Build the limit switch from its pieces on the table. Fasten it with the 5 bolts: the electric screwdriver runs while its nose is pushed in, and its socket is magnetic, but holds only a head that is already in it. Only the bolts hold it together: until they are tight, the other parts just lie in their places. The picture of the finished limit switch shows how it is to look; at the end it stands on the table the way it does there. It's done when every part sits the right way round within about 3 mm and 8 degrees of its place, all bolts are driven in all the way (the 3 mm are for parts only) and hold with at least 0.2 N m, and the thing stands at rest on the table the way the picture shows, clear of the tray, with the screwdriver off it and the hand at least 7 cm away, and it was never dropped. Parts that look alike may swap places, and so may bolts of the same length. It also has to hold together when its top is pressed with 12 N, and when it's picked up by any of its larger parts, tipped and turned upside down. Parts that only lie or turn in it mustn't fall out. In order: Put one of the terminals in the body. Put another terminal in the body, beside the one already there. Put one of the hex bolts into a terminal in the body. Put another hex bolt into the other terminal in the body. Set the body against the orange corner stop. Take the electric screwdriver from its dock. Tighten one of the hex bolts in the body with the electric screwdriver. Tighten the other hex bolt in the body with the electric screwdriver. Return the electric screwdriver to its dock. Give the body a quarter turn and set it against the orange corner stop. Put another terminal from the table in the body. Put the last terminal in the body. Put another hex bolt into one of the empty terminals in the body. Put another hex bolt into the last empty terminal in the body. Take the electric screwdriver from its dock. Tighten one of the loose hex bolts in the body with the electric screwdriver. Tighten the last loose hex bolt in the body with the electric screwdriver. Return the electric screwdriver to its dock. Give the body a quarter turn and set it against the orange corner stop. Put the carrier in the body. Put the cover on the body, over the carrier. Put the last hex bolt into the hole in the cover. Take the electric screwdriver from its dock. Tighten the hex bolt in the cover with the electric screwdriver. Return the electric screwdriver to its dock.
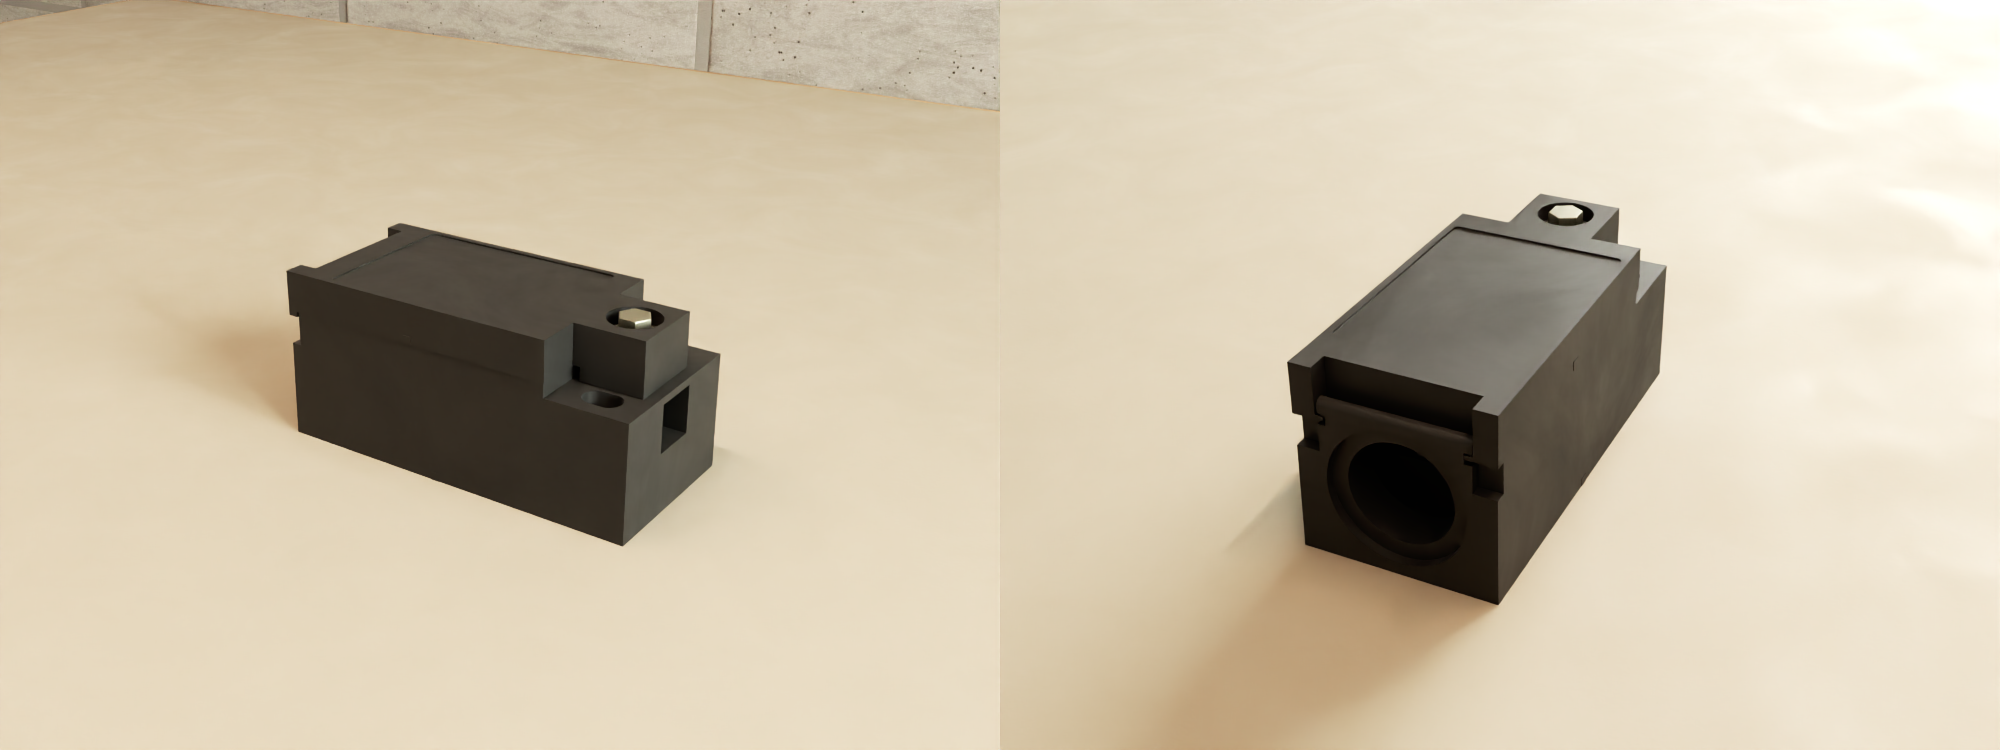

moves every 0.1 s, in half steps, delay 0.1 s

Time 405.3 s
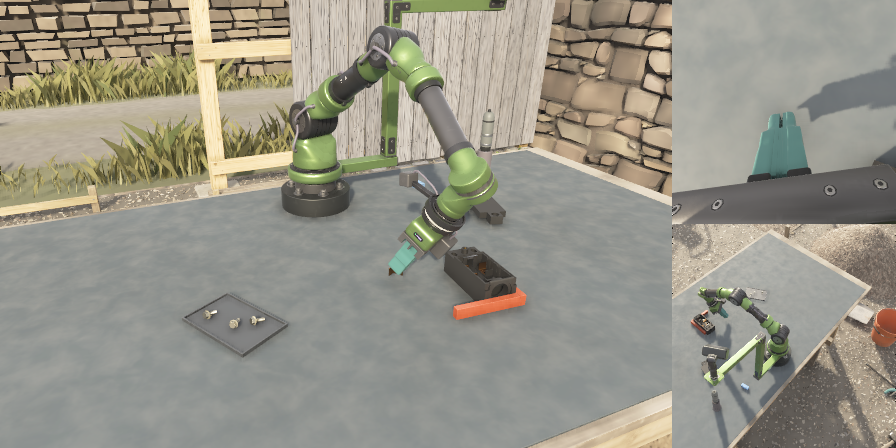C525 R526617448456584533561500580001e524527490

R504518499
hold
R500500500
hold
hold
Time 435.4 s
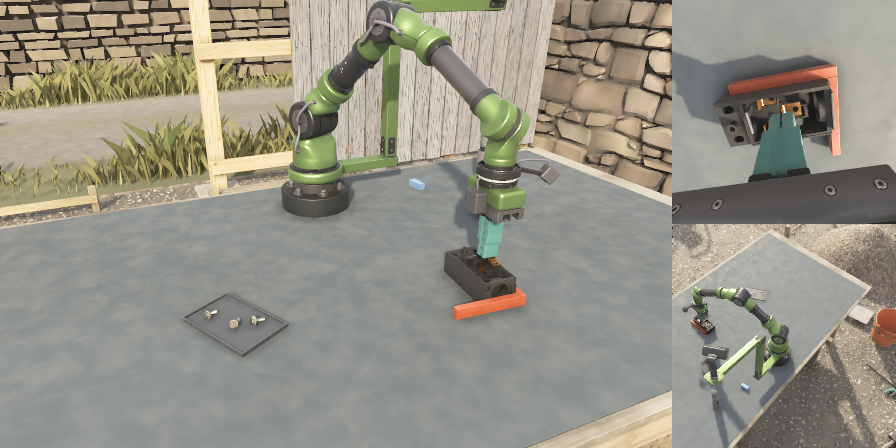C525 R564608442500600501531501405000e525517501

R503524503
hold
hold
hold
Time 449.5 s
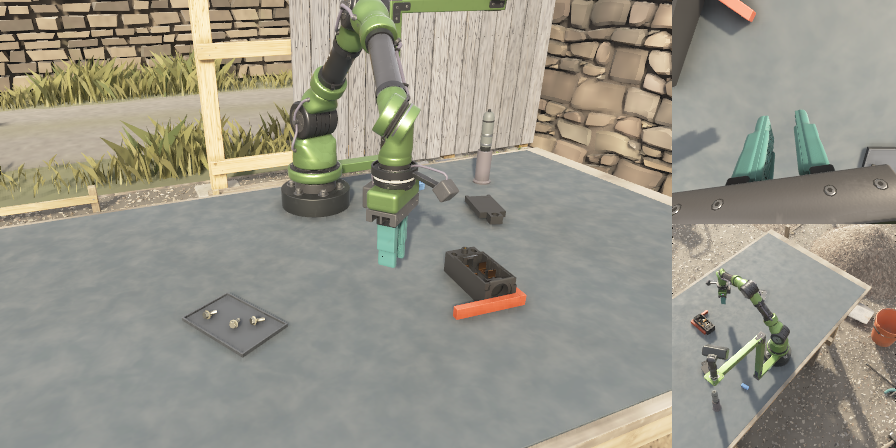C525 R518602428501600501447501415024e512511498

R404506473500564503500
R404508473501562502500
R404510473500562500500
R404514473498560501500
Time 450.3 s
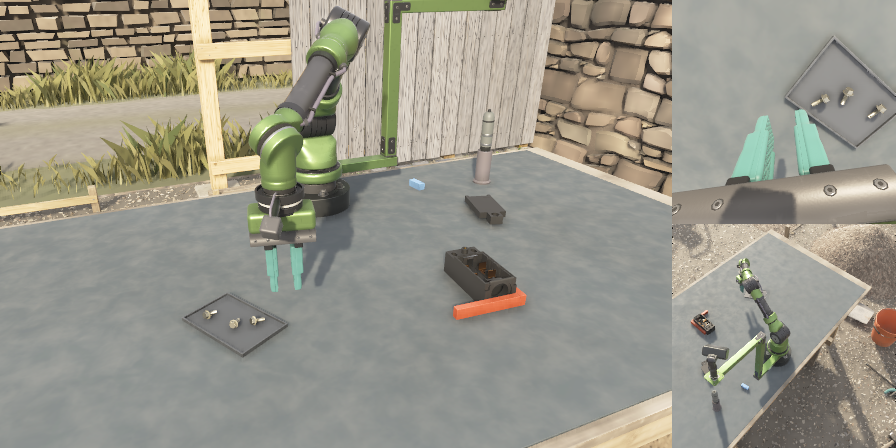C525 R476606415500600500401501490024e502520484

R416526474498538501500
R429530478500530500500
R447534484500522500500
R468532490498514501500
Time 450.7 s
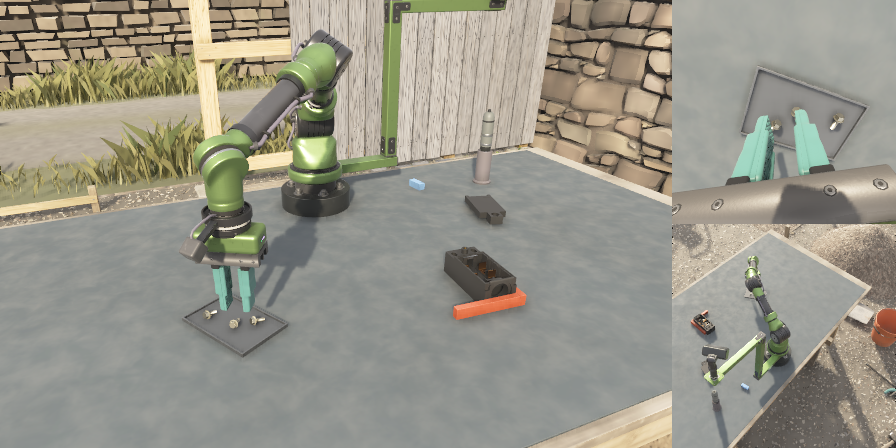C525 R459612410501600501401500517024e494529476

R486528496498508501500
R496518498
R500508500500502500500
hold
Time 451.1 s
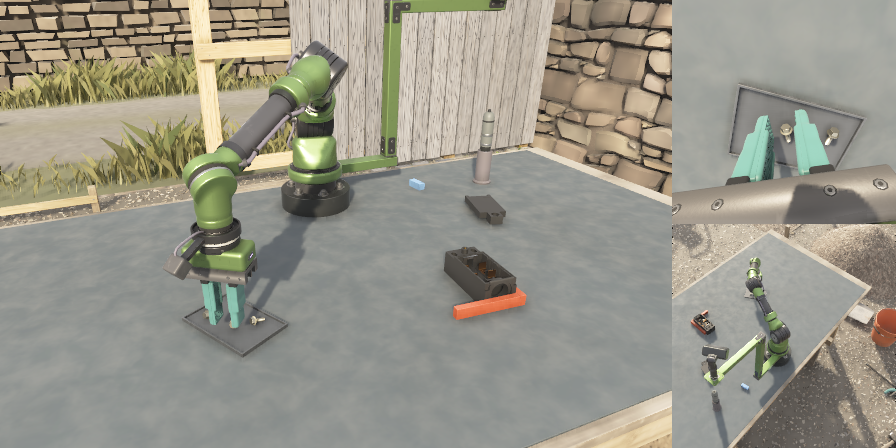C525 R456617409500600500402500522024e492533473

hold
hold
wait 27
R500504500500500500493
R500512500
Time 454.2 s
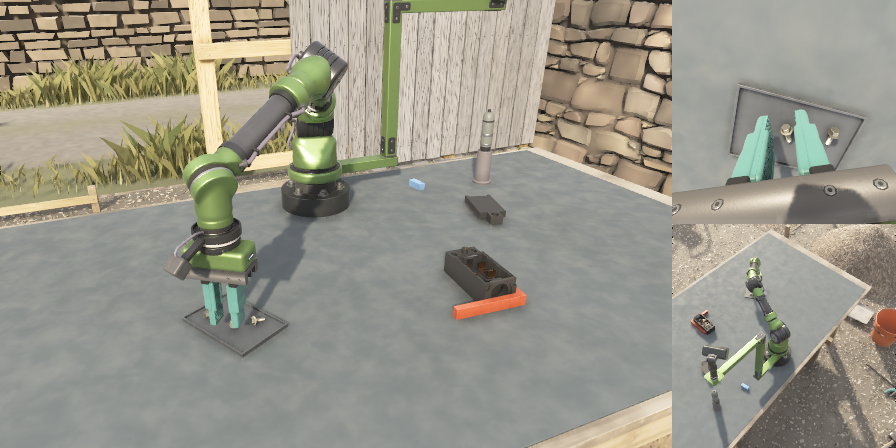C525 R456617409500600500403500522024e492533473

R501518502
hold
hold
R500500500
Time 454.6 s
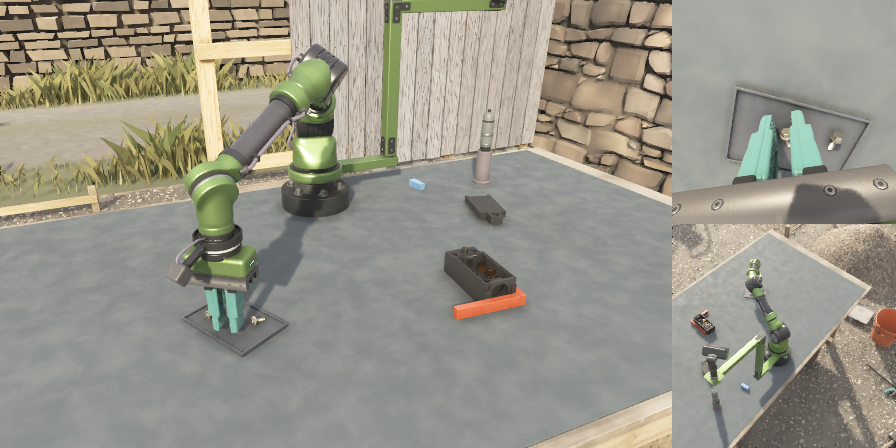C525 R457620410500600500403500523017e492534473

R500504500
R500512500
R500516500
R499510498
hold
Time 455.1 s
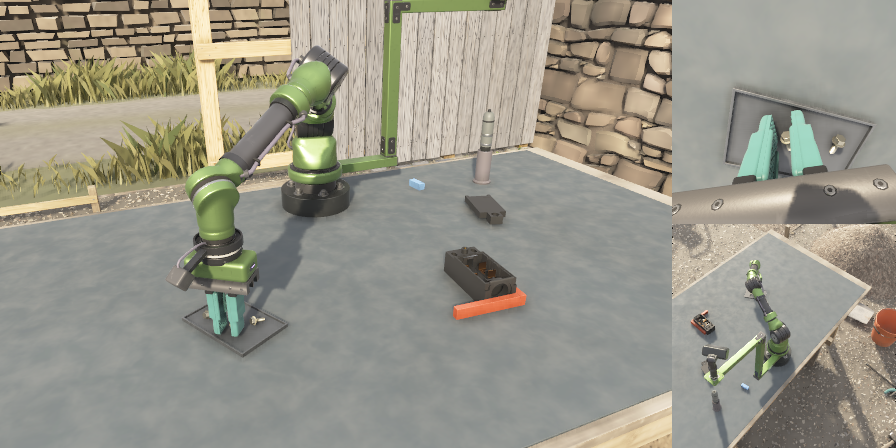C525 R457622410500600500403500522017e492535472

R500500500
R501500502500500500483
hold
hold
hold
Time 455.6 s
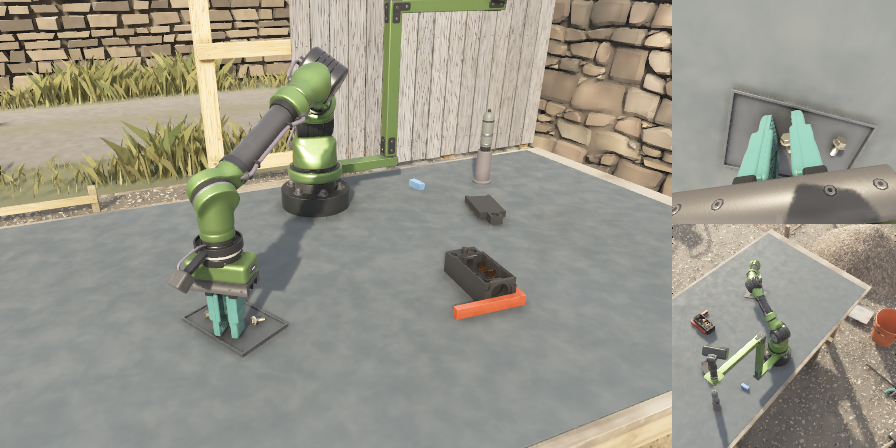C525 R457622410500600500403500522017e492535472

hold
hold
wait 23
R500490500
R500474500
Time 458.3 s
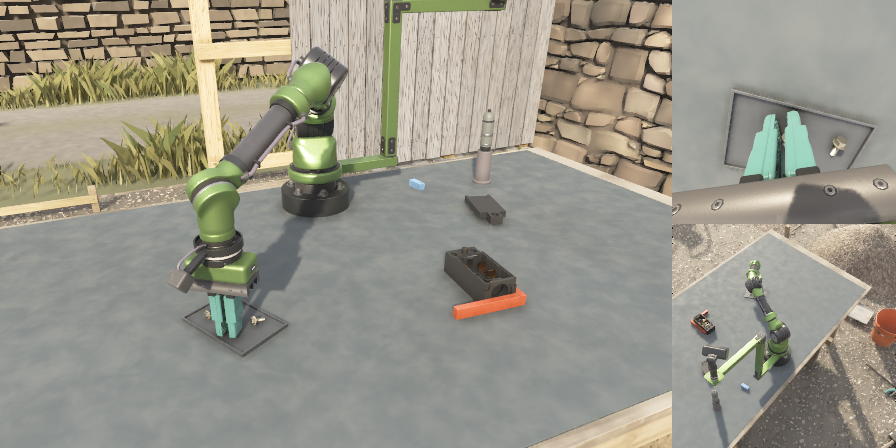C525 R457622410500600500403500522010e492535472

R510458502500494497500
R529448510504484492500
R554448517504474483500
R576454522505466478500
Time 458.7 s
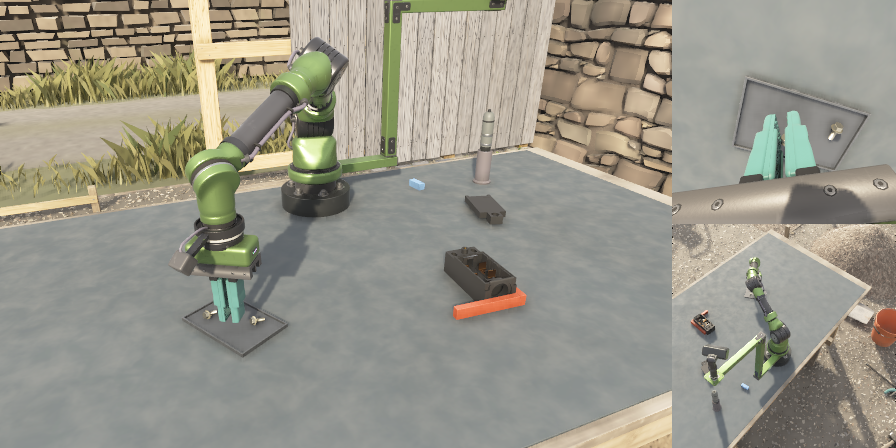C525 R459614411503600501402503517010e493531475

R592464525504458473500
R599472524503452469500
R600476526499448464500
R601478527496446461500
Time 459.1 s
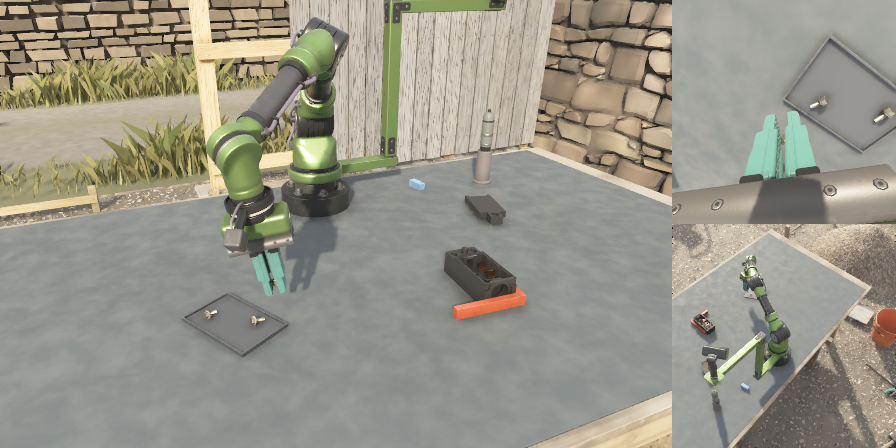C525 R478606416520598507403521487010e493523480

R601480527492446460500
R597482525490448457500
R596482524485448455500
R593482524480450454500e477494504
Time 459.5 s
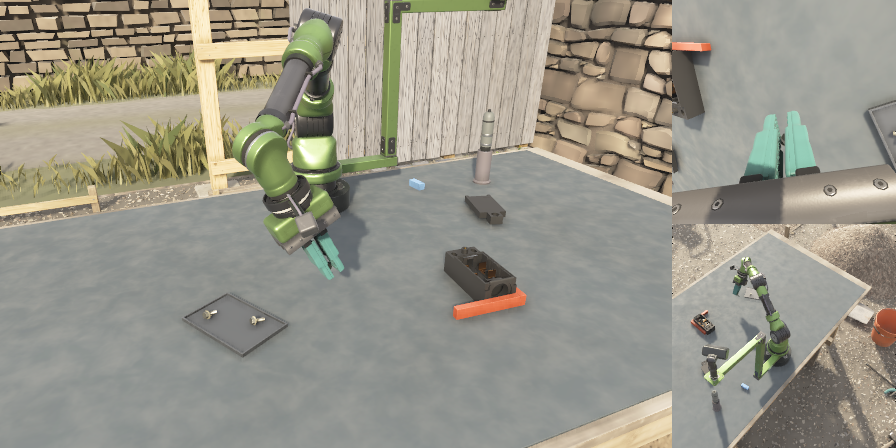C525 R500601421544588515426545450010e491520482

R594484525477454454500
R593486527476456452500
R596486527472458451500
R596488527469460450500
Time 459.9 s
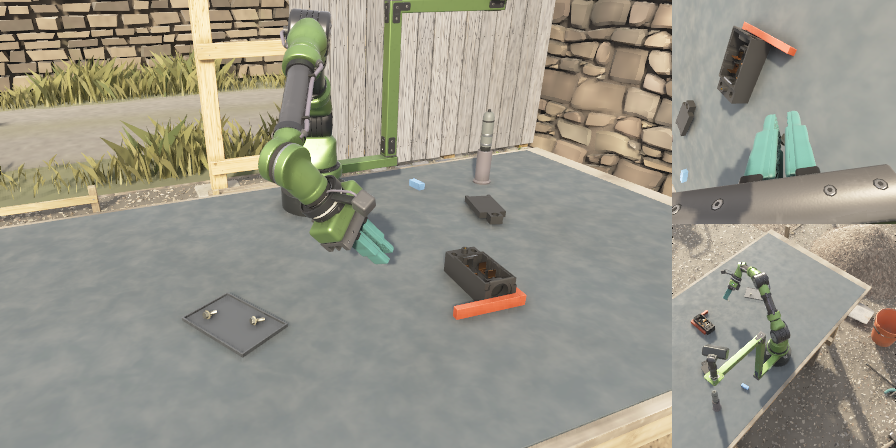C525 R520598427566572522467553422010e487519483

R597490525467464452500
R599492524467470452500
R600496526466474453500
R601500527467478455500
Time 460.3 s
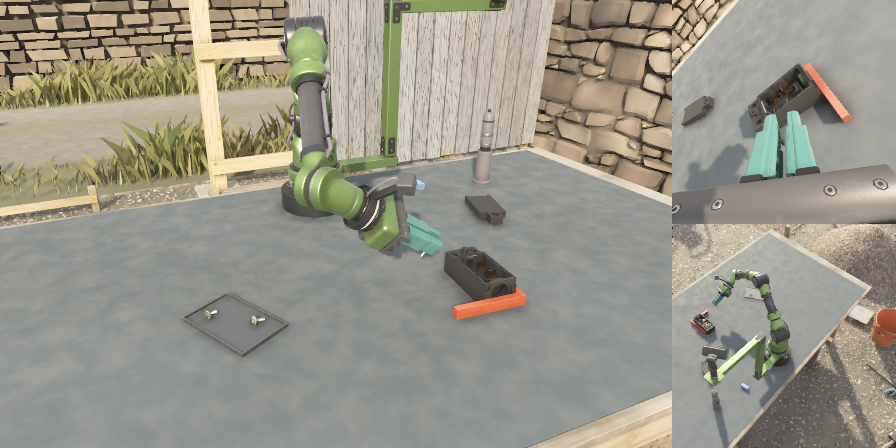C525 R542596433582551527508537407010e486522480

R594506525471482462500
R585512523474488469500
R567522517481492477500
R544534512487496482500
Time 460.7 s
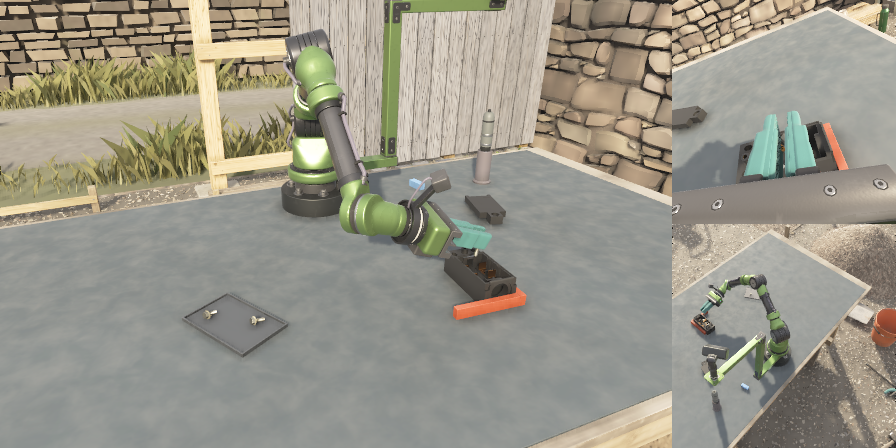C525 R562597438590532530528510405010e488528476

R524540506491498489500
R513540503
R506536500
R501532502
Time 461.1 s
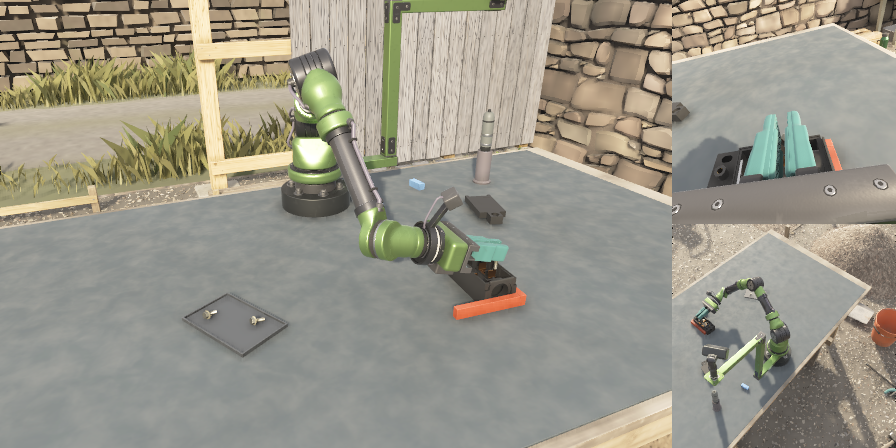C525 R569604440592526530531501405010e489536472

R501522502
hold
hold
hold
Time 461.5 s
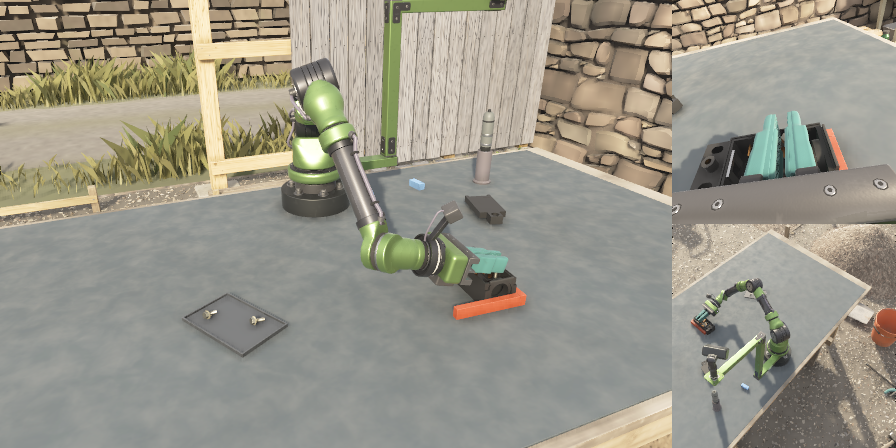C525 R569609440592526530531501405010e490539470

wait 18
R500502500
hold
R503504500
R503504500
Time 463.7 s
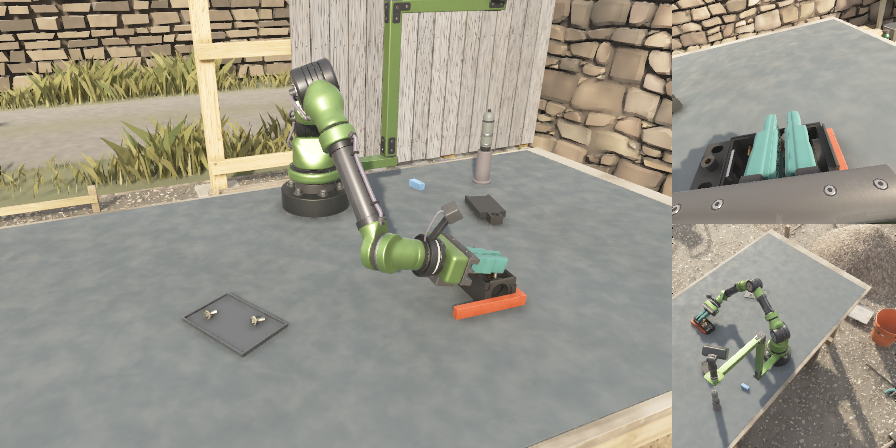C525 R569609440592526530531501405010e490539470

R500504500
R498504501
R500506500
R501506502
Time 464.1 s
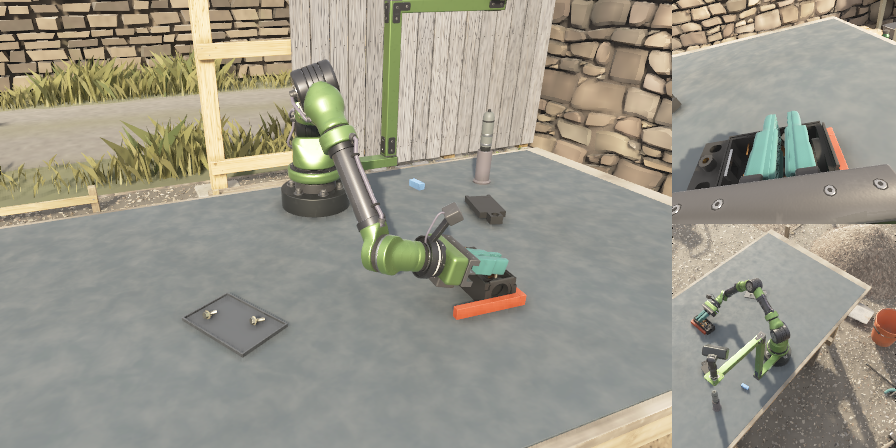C525 R570610440592526530531501405010e490539470

R501506502
hold
hold
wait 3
R501504504
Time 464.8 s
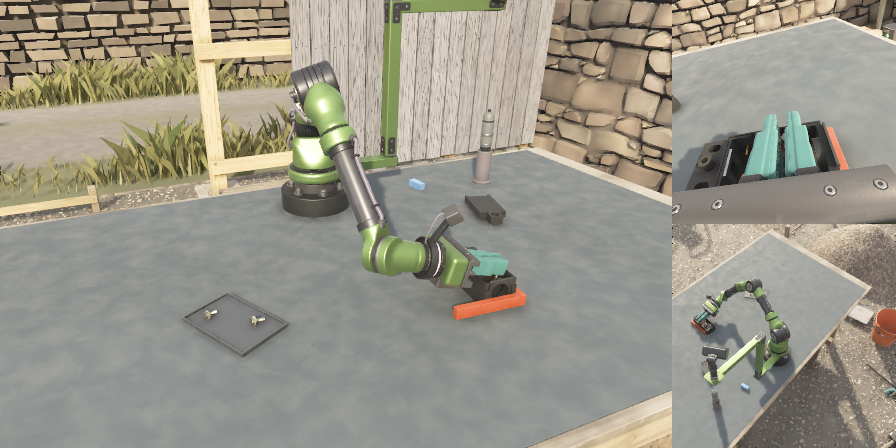C525 R570610440592526530531501405010e490540470

hold
R498502501
hold
R497498497
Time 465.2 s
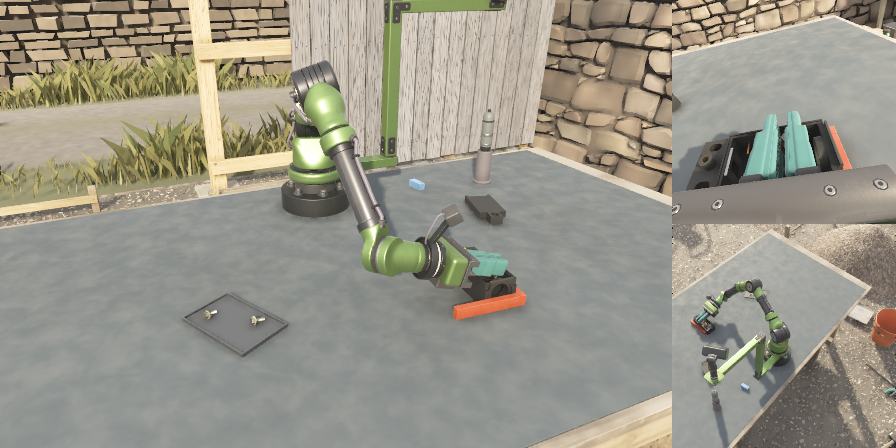C525 R570611441592526530531501405010e490540470

R499500496
hold
R502502499
R503500500
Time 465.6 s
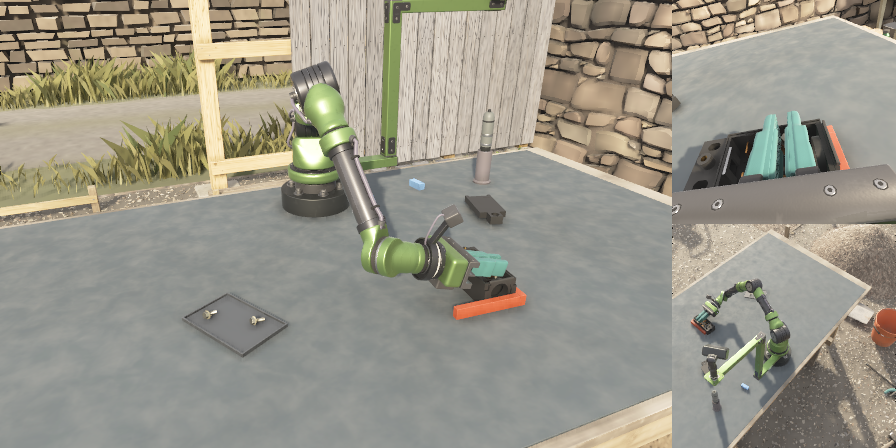C525 R570611440592526530531501405010e490540470

hold
R504498502
R503500503
R500500503
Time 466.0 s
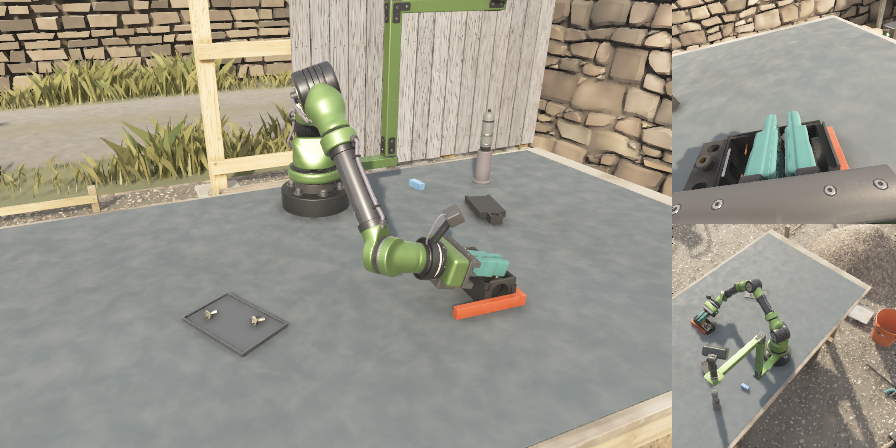C525 R570611440592526530531501405010e490540470

hold
R499500498
hold
hold
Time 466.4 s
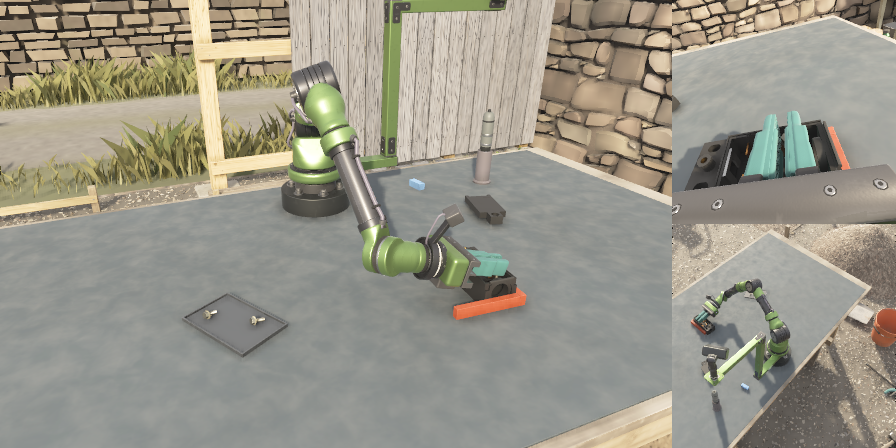C525 R570611440592526530531501405010e490540470

hold
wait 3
R500502500
R500502500500498500514
hold
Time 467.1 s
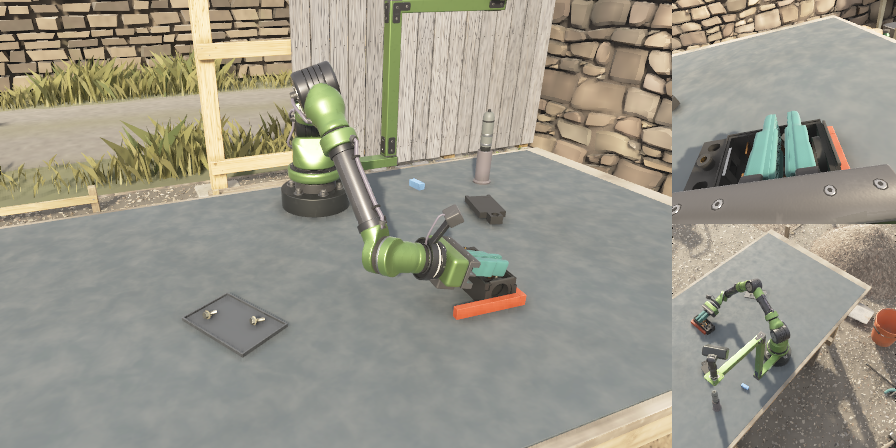C525 R570611440592526530531501405010e490540470

hold
R500500500500500500495
R500500497
hold
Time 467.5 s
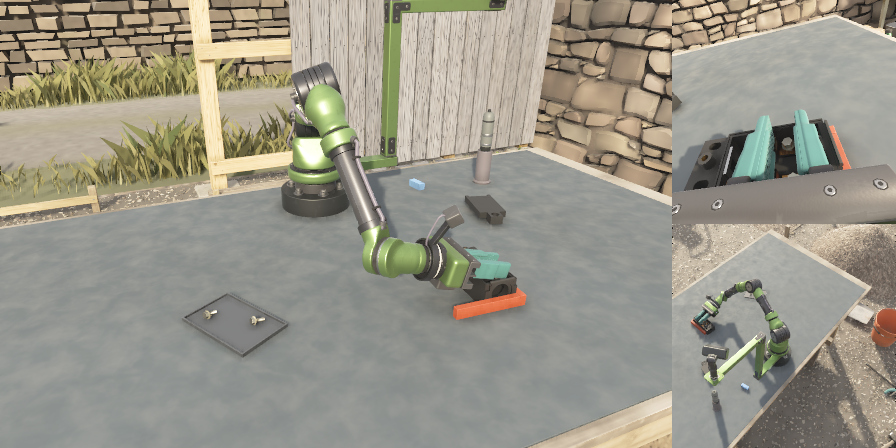C525 R570611441591526531532501405024e490540470

hold
hold
hold
hold
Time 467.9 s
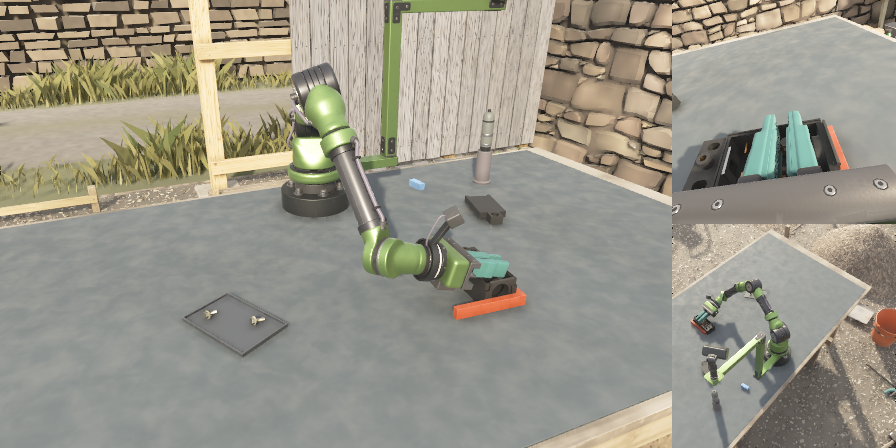C525 R570611440592526531532501405012e490541470

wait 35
R500498500
R497486500
R493470498499500498500
R482458494490498501500
R469456492478494502513
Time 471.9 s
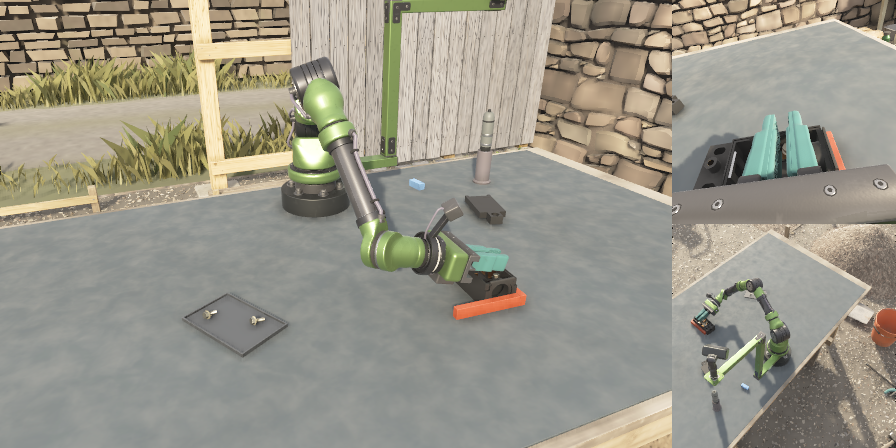C525 R569607440592526531532500405012e490538470

R445464484462488501500
R423474476447482503500
R414484476439478505500
R415494480436474504500
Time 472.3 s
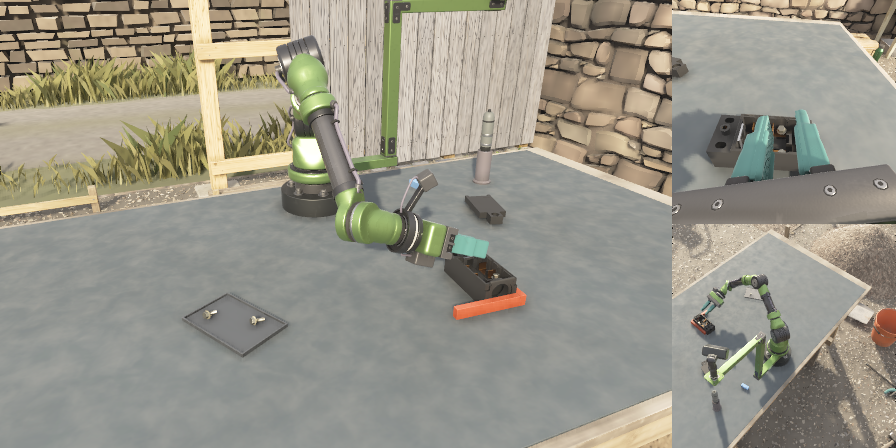C525 R555600436588538529541471414025e484530475

R422500482436470504500
R428500482437466506500
R430500485438464507500
R430500485440462509500
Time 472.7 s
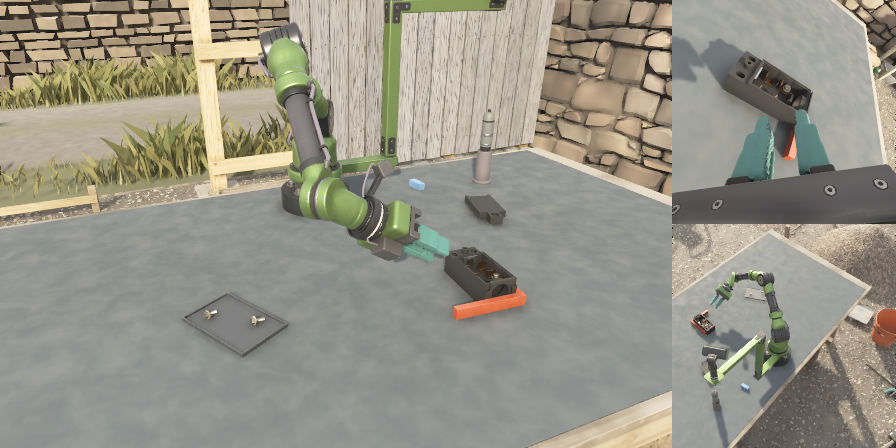C525 R539599432580554527559439448025e477525478

R433504486441458508500
R436504483444456508500
R436506486447454508500
R437504487448452510500
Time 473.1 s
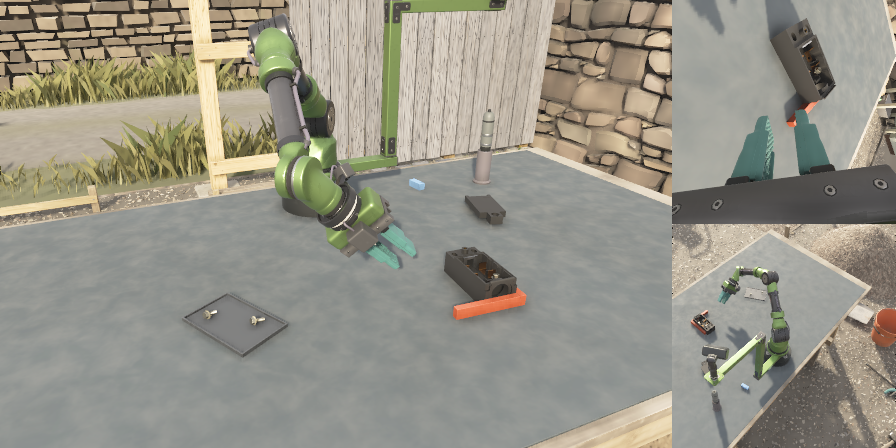C525 R524600429568570523572430498025e472522482

R437504487449450511500
R439504486452448511500
R440506485455444512500
R439508483456442513500
